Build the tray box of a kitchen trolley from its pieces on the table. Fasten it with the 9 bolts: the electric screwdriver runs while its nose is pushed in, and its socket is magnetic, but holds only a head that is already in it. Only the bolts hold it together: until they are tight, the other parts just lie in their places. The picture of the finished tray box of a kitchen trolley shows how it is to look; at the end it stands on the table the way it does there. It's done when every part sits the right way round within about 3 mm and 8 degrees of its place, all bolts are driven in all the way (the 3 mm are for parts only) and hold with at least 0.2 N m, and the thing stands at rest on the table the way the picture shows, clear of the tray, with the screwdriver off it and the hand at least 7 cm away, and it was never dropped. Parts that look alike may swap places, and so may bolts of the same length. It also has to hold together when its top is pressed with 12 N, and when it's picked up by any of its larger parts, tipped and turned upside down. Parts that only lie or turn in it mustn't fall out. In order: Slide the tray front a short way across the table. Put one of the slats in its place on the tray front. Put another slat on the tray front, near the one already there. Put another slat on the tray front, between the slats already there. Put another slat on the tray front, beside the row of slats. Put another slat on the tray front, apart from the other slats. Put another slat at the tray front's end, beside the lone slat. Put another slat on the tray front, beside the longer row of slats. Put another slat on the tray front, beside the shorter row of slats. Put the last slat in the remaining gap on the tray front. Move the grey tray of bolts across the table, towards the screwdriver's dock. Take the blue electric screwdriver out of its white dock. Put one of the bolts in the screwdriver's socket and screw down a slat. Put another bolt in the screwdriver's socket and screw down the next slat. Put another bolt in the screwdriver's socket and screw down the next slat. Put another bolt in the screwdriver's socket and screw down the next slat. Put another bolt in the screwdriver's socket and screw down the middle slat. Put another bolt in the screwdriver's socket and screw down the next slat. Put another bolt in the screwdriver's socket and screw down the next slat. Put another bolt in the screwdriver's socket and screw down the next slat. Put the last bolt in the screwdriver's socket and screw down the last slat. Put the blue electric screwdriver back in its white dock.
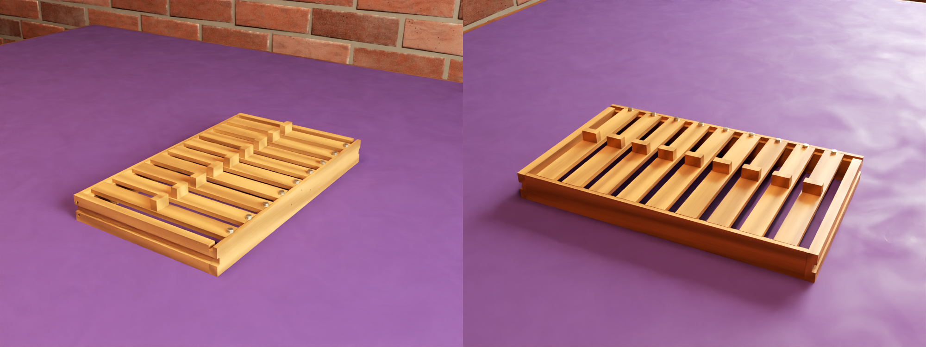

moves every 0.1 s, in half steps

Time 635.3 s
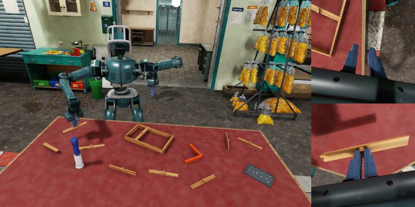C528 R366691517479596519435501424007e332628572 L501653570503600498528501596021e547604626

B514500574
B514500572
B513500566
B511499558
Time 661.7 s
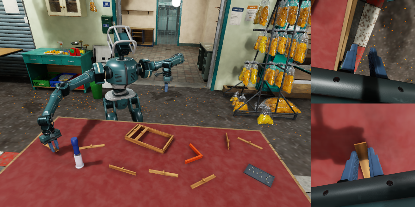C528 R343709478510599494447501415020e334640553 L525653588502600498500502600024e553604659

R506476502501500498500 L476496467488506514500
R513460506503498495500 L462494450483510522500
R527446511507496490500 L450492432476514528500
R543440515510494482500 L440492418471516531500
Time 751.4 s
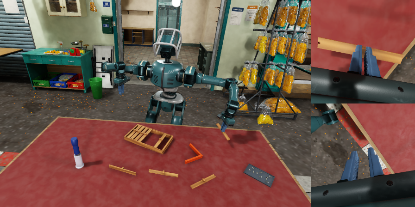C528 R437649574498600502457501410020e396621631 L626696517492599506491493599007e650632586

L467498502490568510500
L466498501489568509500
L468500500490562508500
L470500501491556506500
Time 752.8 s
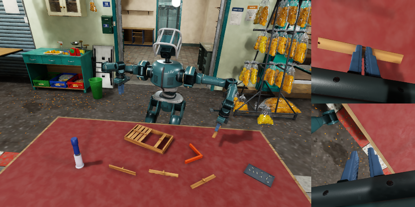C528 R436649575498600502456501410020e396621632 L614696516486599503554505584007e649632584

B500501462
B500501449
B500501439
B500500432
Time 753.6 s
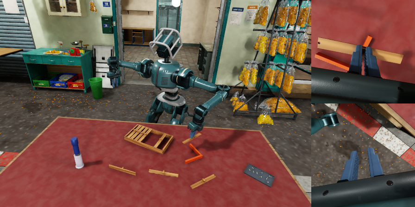C528 R417649611499600502427501432020e400621680 L563696494488599508580504560007e619632545

B500500444
B500500455
B500500468
B500501483
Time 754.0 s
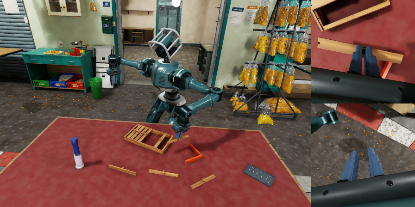C528 R413649627499600502418501442020e406621697 L541695490490599510588504548007e604632533

hold
hold
hold
hold
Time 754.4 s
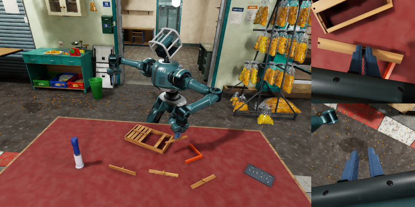C528 R413649628499600502418501443020e407621698 L540696490490599510588505547007e604632532

hold
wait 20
L496500502500498500500
L488502507502490501500
L475506515503480502500
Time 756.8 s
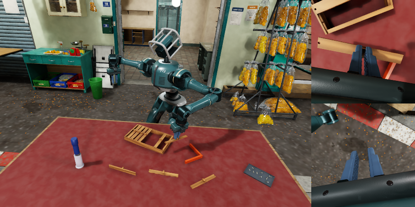C528 R413649628499600502418501443020e407621698 L539696491489599510587505550007e603632532

L459510525506464502500
L444514532508452503500
L436518537509446504500
L439522536511448505500
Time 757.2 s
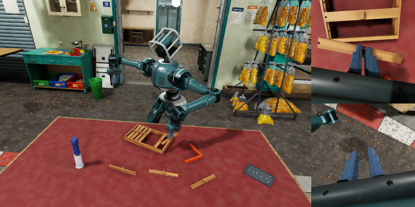C528 R413649628499600502418501443020e407621698 L529699497484598511566503575007e601633530

L452526528509458504500
L470528519506472502500
L487522508
L496514502502496501500
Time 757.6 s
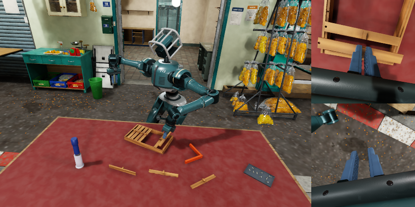C528 R413649628499600502418501443020e407621698 L522704502480597511548500588007e598634529

L500506500
hold
hold
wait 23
L500502500
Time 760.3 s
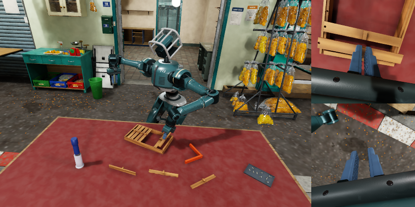C528 R413649628499600502418501443020e407621698 L522705502479597512548500588007e598634529

L499506502499500497500
L499512502
L499518502501498498500
L500520500
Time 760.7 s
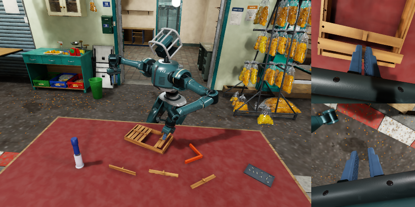C528 R413649628499600502418501443020e407621698 L522707502481597512547499588007e597634528

L500518500
L500512500
hold
L500502500501500498500
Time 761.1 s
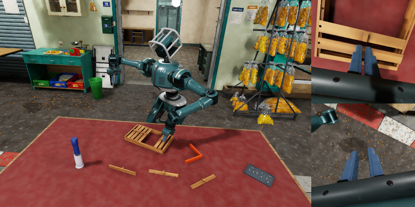C528 R413649628499600502418501443020e407621698 L522710502480597512547499588007e596635528

L499502497
L499502497500500500500
L499500497
L498502499497500501500
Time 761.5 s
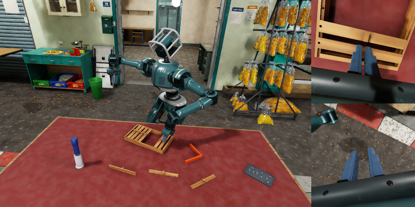C528 R413649628499600502418501443020e407621698 L521710502481597512547498588007e596635528

L498504499496500502500
L500506500496500502500
L501506498496500502500
hold
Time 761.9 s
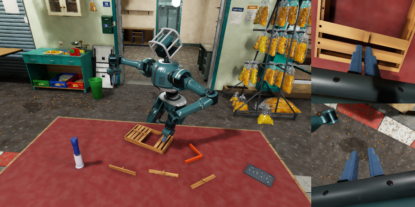C528 R413649628499600502418501443020e407621698 L521711502480597509547501588007e597635528

L501502498
hold
hold
hold
hold
hold
hold
hold
hold
hold
hold
hold
hold
hold
hold
L498502499
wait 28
L498502499500500500514
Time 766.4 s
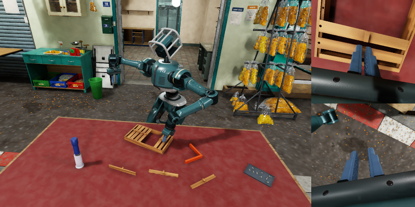C528 R413649628499600502418501443020e407621698 L521711502479597509547502588007e597635528

hold
L500502500
hold
hold
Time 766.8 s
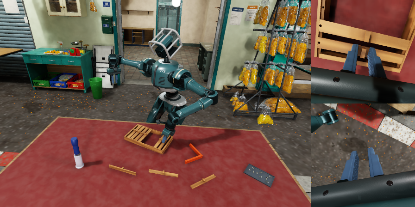C528 R413649628499600502418501443020e407621698 L521712501480597509547502588021e597635528

L497494501
L497484498499498502500
L488474492497492501500
L478468483493482500503
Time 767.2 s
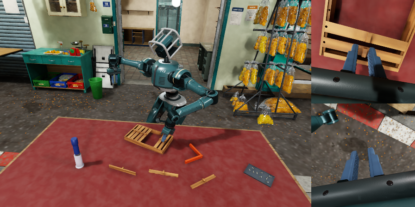C528 R413649628499600502418501443020e407621698 L520708500479597507543503590021e597635528

L459470467490466500500
L443478452486452503500
L431488438484442506500e449498475
L425496432482436509500
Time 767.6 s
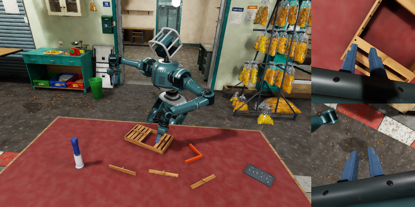C528 R413649628499600502418501443020e407621698 L508704490477597488508514599024e590635524

L424498434482432512500
L425498437482432516500
L421496434481434521500e430506482
Re501506498 L422498433480436525500
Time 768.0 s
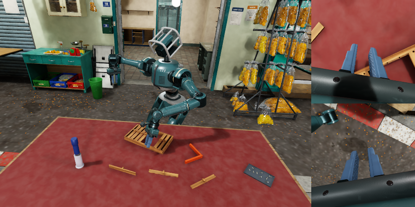C528 R413649628499600502418501443020e407620698 L491703477477590464458524588024e575636519

L421498432481438528500e421514488
L422500433481440531500
L421496432480442537500
L427504436480444537500
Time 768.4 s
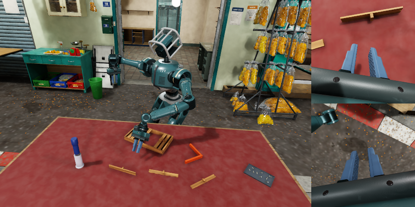C528 R413649628499600502418501443020e407620698 L474704463477578442420518557024e557641518

L435508439482452536500
L444516447485460533500
L461520461489472524500
L475518480493484514500
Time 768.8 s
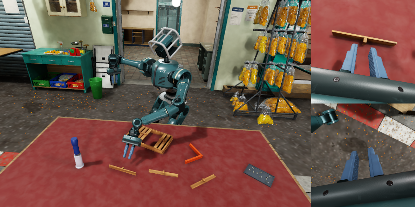C528 R413649628499600503418501443020e407620698 L463707454478568430406504533024e541648521

L490510490495492507500
hold
hold
hold
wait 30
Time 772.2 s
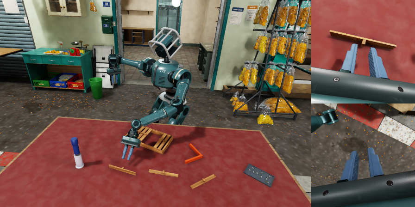C528 R413649628499600502418501443020e407620698 L462708453479566428405503531024e539649522

L499502497
L497506493
L493514486
L490522476
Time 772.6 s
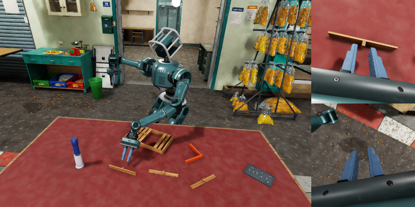C528 R413649628499600502418501443020e407620698 L461710451479566428405503531024e537650522

L489528470500502500500
L490532472
L492530480
L494524491
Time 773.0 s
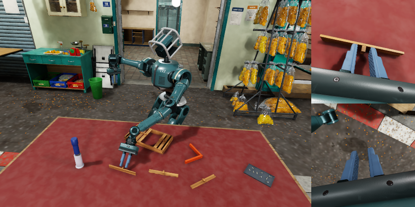C528 R413649628499600502418501443020e407620698 L459716446478567429405503532024e528654527

L498518496
L499512497
L499506497
hold
